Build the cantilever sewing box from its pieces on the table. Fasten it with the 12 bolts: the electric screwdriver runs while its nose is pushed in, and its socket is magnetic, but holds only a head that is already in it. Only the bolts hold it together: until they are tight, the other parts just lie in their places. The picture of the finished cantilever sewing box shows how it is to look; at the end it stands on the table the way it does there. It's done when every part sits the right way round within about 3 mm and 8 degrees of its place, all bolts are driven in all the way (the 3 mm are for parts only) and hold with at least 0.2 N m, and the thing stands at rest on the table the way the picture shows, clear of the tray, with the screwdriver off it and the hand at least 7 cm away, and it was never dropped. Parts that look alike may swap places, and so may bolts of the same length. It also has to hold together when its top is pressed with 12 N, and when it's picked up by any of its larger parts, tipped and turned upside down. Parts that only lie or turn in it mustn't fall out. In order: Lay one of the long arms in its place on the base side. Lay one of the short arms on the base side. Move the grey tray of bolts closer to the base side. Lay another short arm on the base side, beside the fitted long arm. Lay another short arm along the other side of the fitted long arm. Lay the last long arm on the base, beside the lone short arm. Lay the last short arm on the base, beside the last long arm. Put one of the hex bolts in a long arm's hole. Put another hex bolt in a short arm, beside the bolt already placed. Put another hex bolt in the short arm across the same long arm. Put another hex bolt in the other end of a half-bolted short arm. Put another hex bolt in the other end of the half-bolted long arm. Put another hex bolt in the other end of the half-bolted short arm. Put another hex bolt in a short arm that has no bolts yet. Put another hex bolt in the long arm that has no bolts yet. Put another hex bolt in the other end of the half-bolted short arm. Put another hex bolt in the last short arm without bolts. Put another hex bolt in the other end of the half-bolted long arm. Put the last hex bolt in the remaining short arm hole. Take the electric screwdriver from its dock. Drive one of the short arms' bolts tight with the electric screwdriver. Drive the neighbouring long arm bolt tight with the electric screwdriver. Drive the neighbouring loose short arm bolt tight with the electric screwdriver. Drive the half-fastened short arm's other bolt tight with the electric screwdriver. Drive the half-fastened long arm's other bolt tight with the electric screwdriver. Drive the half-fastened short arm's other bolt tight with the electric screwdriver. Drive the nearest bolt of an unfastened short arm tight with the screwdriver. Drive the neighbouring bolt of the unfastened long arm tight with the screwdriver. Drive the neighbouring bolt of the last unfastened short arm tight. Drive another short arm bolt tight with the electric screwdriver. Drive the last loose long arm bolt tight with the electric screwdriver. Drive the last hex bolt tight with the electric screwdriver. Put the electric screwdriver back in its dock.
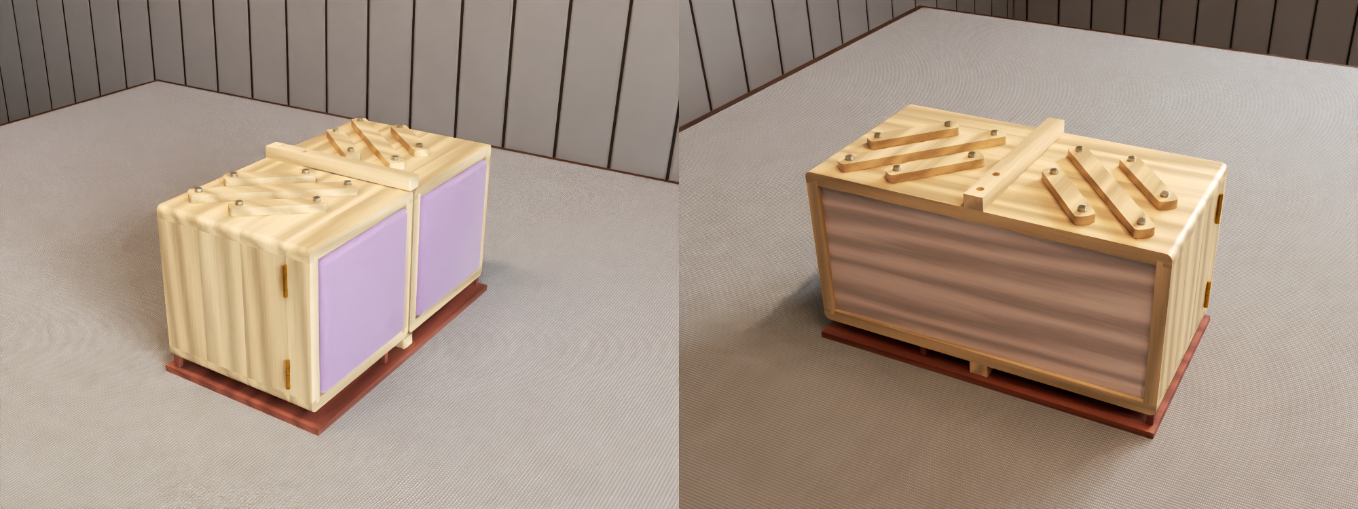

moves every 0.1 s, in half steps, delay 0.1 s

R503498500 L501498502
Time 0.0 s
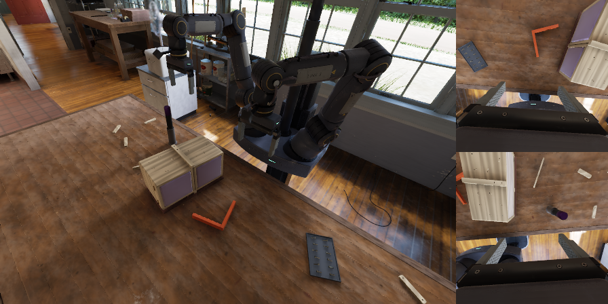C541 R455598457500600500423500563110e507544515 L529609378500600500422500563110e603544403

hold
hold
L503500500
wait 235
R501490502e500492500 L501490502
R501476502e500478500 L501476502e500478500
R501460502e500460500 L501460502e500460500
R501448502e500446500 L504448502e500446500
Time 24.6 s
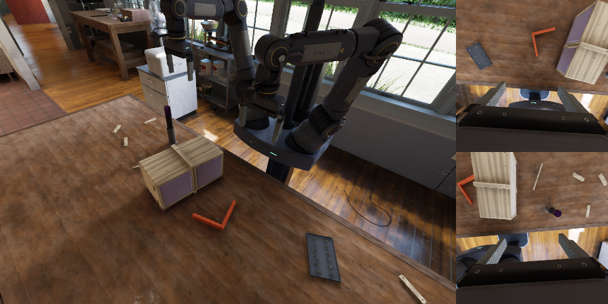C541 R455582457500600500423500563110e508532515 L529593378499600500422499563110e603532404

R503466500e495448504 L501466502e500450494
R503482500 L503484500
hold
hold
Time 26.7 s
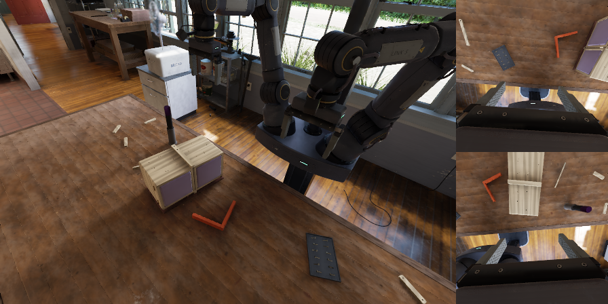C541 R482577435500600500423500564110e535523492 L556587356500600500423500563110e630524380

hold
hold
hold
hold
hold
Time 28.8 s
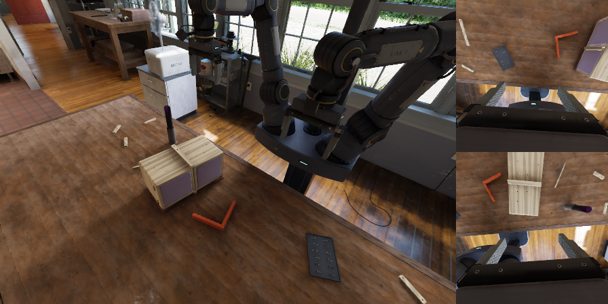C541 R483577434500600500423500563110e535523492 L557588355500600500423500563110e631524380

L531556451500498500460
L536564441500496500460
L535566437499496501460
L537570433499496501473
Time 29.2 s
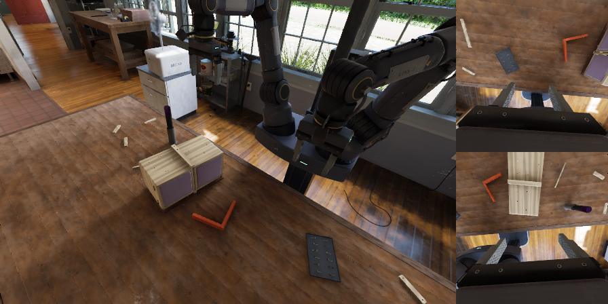C541 R483577434500600500423500563110e535523492 L563601343500600500421500561056e632526376

L535568434500496500500
L535572431500496500500
L537572430499496501500
L538572432499496501500
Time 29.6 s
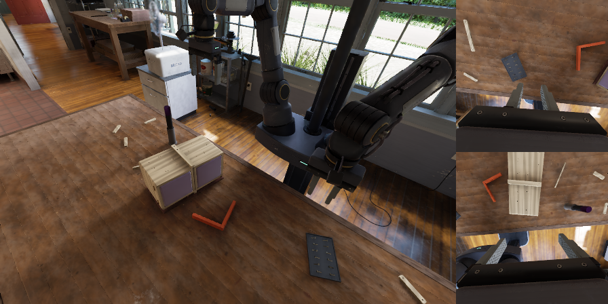C541 R483577434500600500423500563110e535523492 L569614331500600500420500559036e630528371

L537570436500496500500
L537572436500496500500
L537572433499496501500
L538574432499496501500
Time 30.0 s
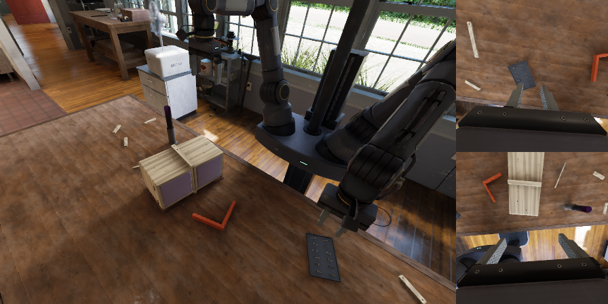C541 R483577434500600500423500563110e535523492 L577629317500600501418499557036e627534363

L535570434499496501500
L537570433499496499500
L535568434499496499500
L537570433499496501500
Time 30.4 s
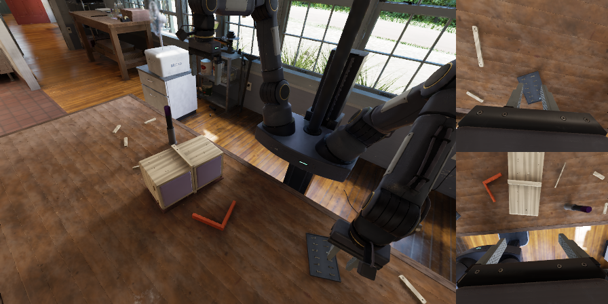C541 R483577434500600500423500563110e535523492 L585646301500600500416500554036e624545350

L535570434499496501500
L535570434
L535570437500496500500
L533564441
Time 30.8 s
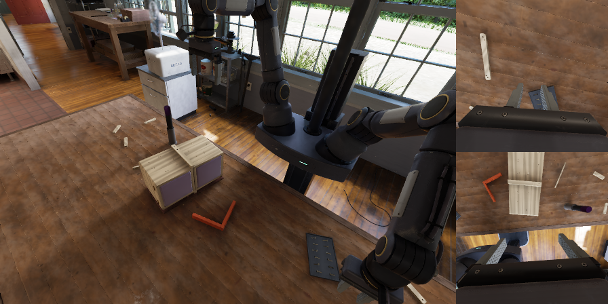C541 R483577434500600500423500563110e536523492 L592661286500600500415500552036e624558340

L530558447499496501500
L521542460
L514526474497498500500
L506510489
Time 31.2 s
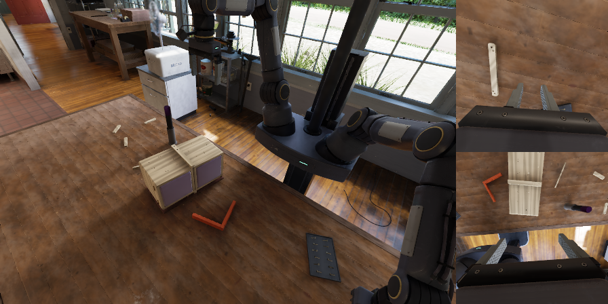C541 R483577434500600500423500563110e536523492 L598672276499600500414499551036e625569334

hold
hold
hold
hold
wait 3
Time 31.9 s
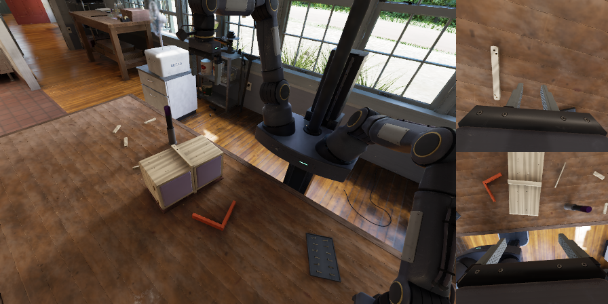C541 R483577434500600500423500563110e536523492 L598673275500600499413500550036e625570334

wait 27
L504498499
L515498487
L530500471
L549504449500502500500
L558508438
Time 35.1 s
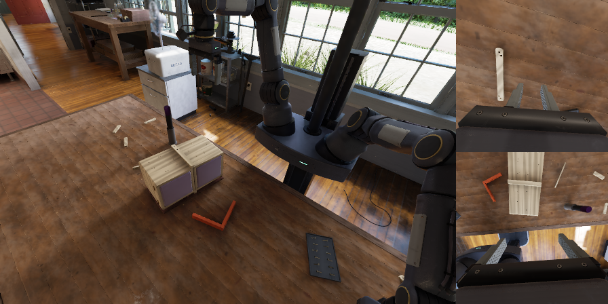C541 R483577434500600500423500563110e536523492 L602673271500600500414500550036e627574332

L559512440500502500500
L548518452
L532528469
L516536485
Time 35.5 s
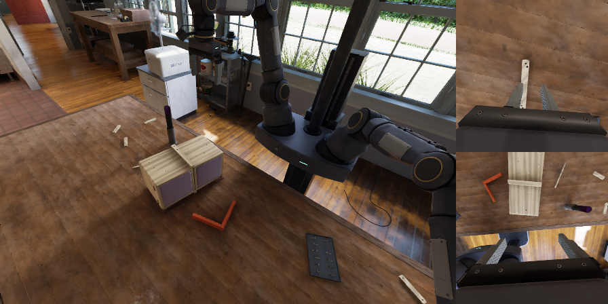C541 R483577434500600500423500563110e536523492 L612676260500600500414500551036e630584329

L506530495
L501518499
L500510500
L501506501
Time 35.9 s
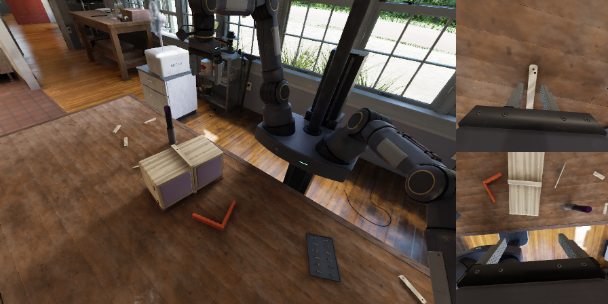C541 R483577434500600500423500563110e536523492 L614682258500600500414500552036e630591328

L501502501
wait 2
L500498503
hold
L500498503500500500464
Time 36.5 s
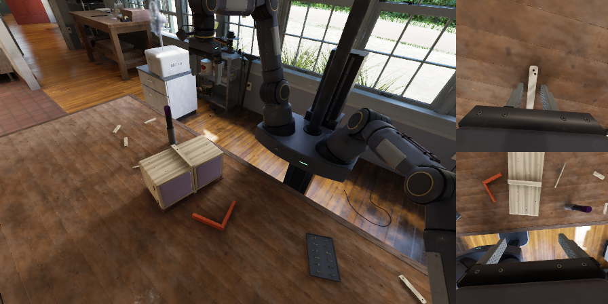C541 R483577434500600500423500563110e536523492 L614683258500600500414500551036e630592327

hold
hold
hold
hold
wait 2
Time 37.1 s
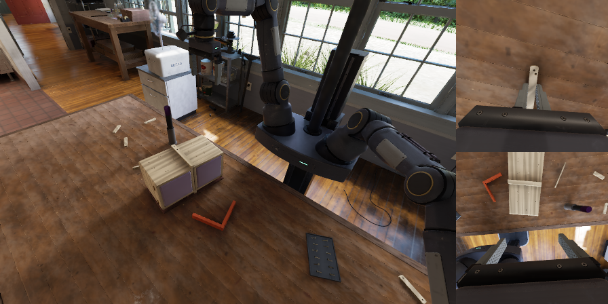C541 R483577434500600500423500563110e536523492 L614683258500600500414500551015e630592327

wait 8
R503500500499500499460 L501496501
R510506494495500494460 L500482503501500501500
R519512486491500490460 L494464508503500503500
R531520472483500481500 L481450530506502510500
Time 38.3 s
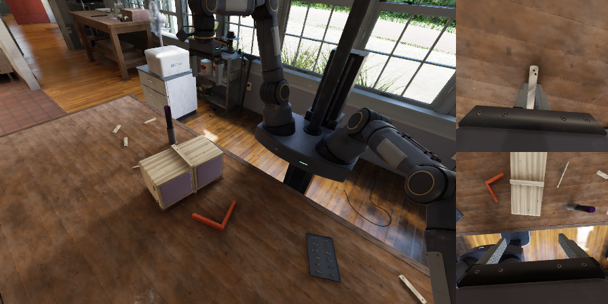C541 R484577433503600498423504563110e535523492 L614681258499600500414499551015e630591328

R543526462478500472500 L467444556513502518500
R552534454472500466460 L454444575518502524500
R558538448468500461460 L445448583521504524500
R560538444466500461464 L442450588523504525500
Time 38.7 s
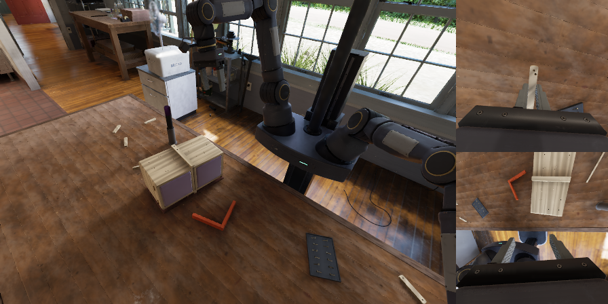C541 R495585423527594479427534560057e534523491 L605670271485598511417481552015e635576331

R560538441464500460500 L438450592522504528500
R560536441466500458500 L441450590522502528500
R560536441466500458500 L442448588521502527500
R560534441467500460500 L442446588521504527500
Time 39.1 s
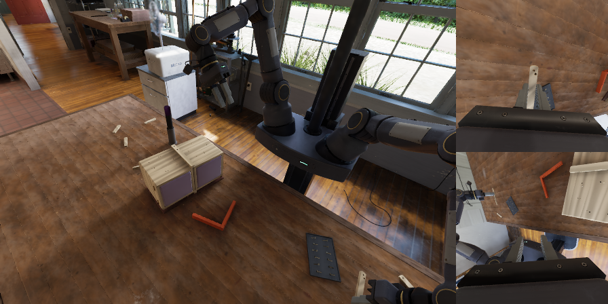C541 R506592411549578461440563549036e531524489 L594661287469592524422461549015e639568334

R560534441466502461500 L442448588521504527500
R560534441464500460500 L441448587522502528500
R559534443467500460500 L442450586521502530500
R560532444467500460500 L444446587521502530500e529486512
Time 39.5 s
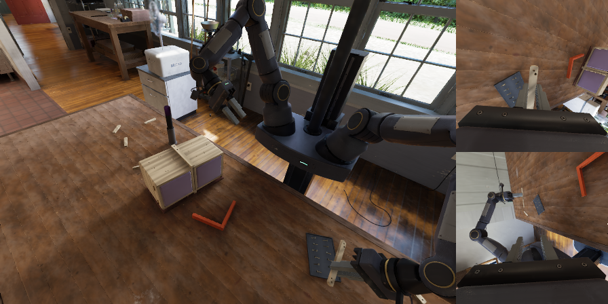C541 R520600397570545444465589529036e519528481 L580649308451578539435437543015e645560339

R557530447466502461500 L446444587520502528500
R554528452467500463500 L445444589520502528500
R546526459471500467500 L444446587520504528500
R537520470477500475500 L444446587521504530500
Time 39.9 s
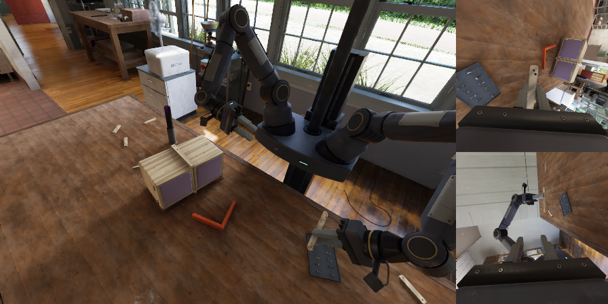C541 R529605388577516438488599510036e507536474 L570640323439563548447423535015e649557341

R525514480486500481500 L445446586522502528500
R516508491491500490500 L446446587520500528500
R507504496496500496500 L447448585518500527500
R503500500499500499500 L447446585520502528500
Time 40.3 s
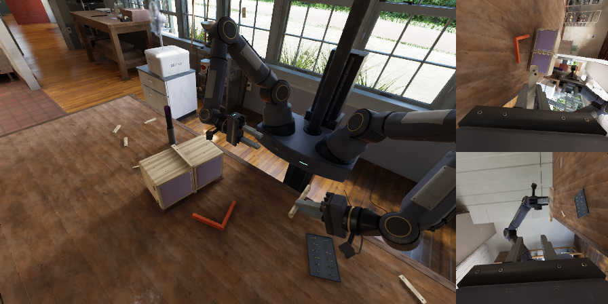C541 R534608384577501437499600500036e498545467 L559629340430543556464410524015e652556342

L448444583520502528500
L451444583520500528500
L452446582520500528500
L454450578518500527500
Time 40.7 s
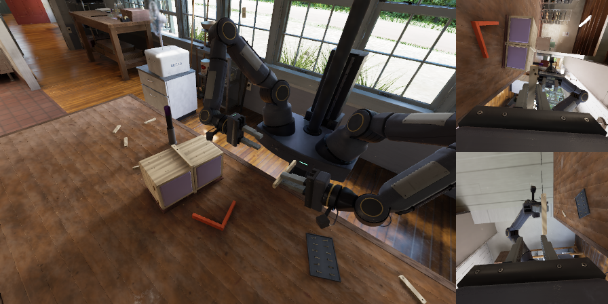C541 R534608384577500437500600500036e498545467 L547617360423517562486401509015e653561339

L459454568516500524500
L468464552512500519500
L481474536508500512500
L492486518
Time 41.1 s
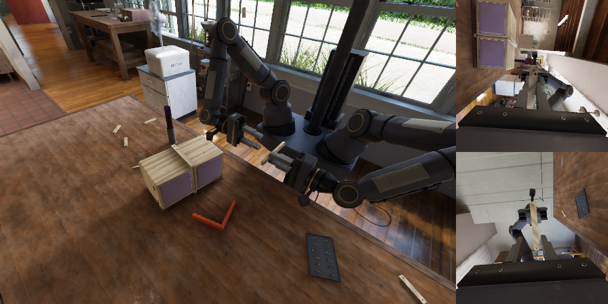C541 R534608384577500437500600500036e498545467 L540610370422502563499400501015e652566336

hold
hold
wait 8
R510498496
R521500487
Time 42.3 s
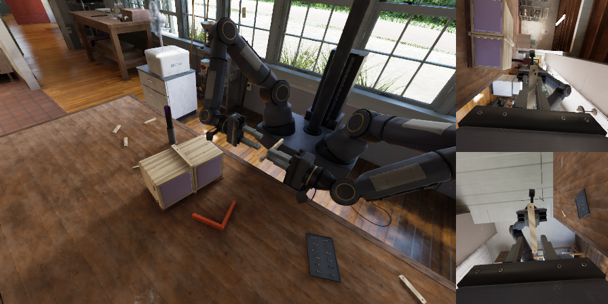C541 R534608383577500437500600500036e498545467 L539609371422501563499400500015e651567336

R533502477
R539504468499500499500
R536502471
R524500482
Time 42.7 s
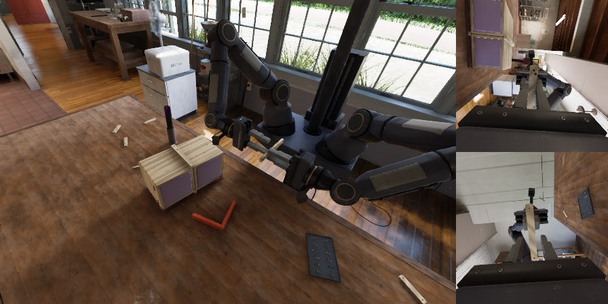C541 R541609377578499437501600500036e497547462 L539609371422501563499400500015e651567336

R515498492
R510498496
R506498498
hold
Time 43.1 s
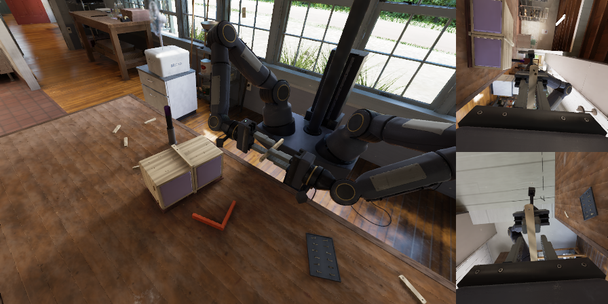C541 R543609376578499437501600500036e497547461 L539609371422501563499400500015e651567336

hold
R501500501500500500464
hold
hold
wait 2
